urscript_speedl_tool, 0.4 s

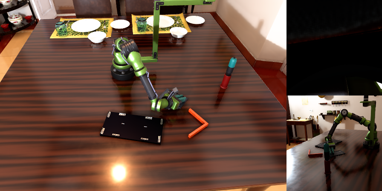R 225 845 834, 72 37 59, -63 0 77, 13. Camera 865, 0 70 71, 100 0 0

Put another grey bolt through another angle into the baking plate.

speedl(in_tool([-0.002, 0.000, -0.001, 0.00, 0.00, 0.01]), a=5)
rq_move(230)
